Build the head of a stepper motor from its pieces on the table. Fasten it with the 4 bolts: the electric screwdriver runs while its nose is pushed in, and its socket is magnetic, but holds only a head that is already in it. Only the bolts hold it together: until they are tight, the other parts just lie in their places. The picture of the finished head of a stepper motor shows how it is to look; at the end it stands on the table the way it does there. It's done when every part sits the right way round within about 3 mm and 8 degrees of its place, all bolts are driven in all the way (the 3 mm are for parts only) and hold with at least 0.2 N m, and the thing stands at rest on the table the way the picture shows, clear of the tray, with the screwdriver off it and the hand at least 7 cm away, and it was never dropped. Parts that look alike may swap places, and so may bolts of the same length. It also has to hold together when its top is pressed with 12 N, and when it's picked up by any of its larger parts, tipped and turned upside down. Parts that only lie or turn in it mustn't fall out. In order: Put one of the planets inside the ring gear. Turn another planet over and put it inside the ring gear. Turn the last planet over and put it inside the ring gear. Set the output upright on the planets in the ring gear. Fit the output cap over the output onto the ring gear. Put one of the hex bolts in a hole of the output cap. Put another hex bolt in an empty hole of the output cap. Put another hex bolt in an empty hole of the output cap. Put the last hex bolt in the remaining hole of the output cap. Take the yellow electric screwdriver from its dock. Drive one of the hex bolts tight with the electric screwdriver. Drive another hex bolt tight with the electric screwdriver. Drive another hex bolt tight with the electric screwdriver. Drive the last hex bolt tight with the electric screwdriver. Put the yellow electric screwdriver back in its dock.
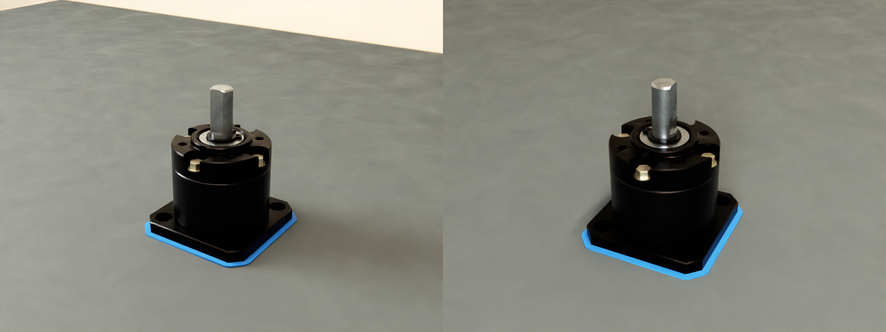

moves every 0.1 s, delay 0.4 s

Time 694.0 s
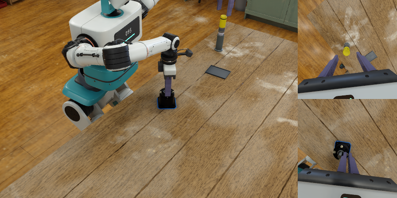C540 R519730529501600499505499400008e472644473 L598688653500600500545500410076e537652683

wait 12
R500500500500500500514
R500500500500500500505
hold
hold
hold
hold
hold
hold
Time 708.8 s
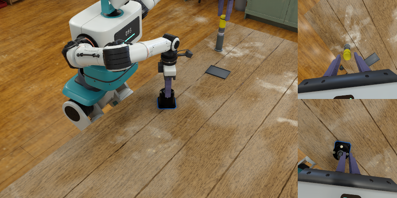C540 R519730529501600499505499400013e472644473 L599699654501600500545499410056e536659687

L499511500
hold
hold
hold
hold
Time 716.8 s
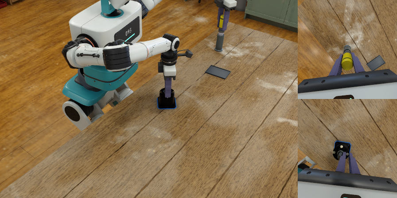C540 R519730529501600499505499400013e472643473 L599712655501600499544499410035e534663689

R482473482500500500511 L498455499
R476480476 L496456495
R473487473500500500512 L493459489e500473488
R473492471 L487469478e496474492
R473494470500500501513 L480479467
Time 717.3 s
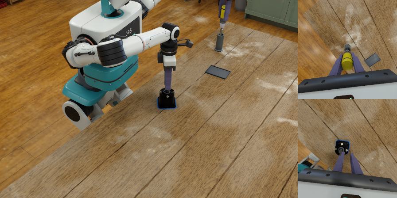C540 R516715526502600499505499400034e464638470 L599693655501600499545499410035e536654685

R473497470 L476489461e498488495
R472498469500500501510 L475494459
R471497469e460510487 L474496458
R472497470 L474497456
R473498472 L474498456
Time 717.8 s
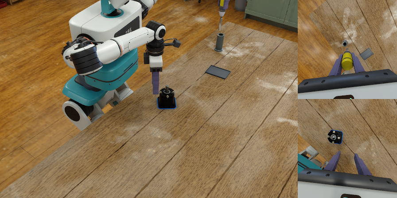C540 R502709511502600500505500400060e444641459 L592676643501600500545499411035e536644680

R475499474 L474499456
R478498478 L474500456e502485483
R482498482 L473500457
R487498487 L473500458
R492499492 L473500458499500501500
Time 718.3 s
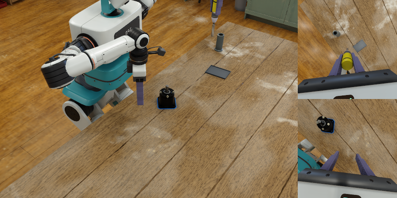C540 R487708494502600500505500400070e422649453 L578675620502600500545499410035e537638675

R497500496 L473500457e501482475
L473499456
L473498455
L474499455
L474499455e498483465
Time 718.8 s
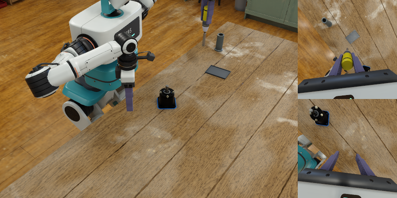C540 R479707487502600500505500400070e414654452 L563675597501600500545499411035e538629663

L473499456
R499500500 L473500457
L474501457
L476501459
L477501462
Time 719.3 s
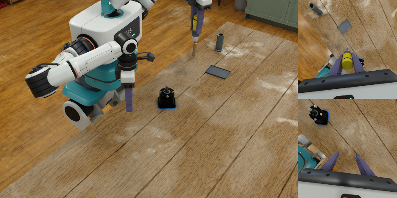C540 R479707487501600500505500400070e414653452 L548675573501600500545500410035e537619644

R500500500 L478502465
L479504466e490496468
L481508469
L483513474
L488518482
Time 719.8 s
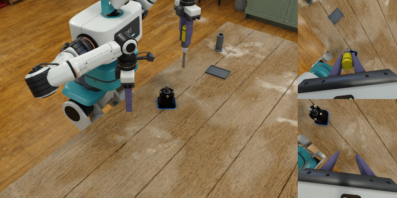C540 R479707487501600500505500400070e414654452 L535676550501600500545499410035e534615624

L493521489
L497523495500500501500
L500522499
L501518500
L500512500
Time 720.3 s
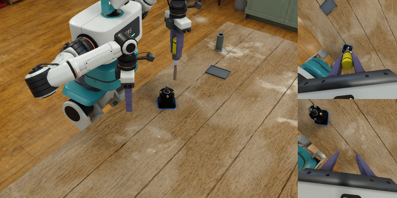C540 R479707487501600500505500400070e414654452 L526684537501600499544499410035e531616612

L500505500
hold
L500499500
L500499500
hold
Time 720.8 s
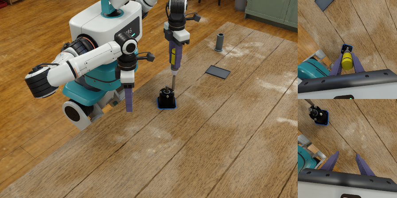C540 R479707487501600500505500400070e414654452 L525694536500600499544499410035e534619610

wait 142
L500501499
L500503498
L500504498
L500503499
hold
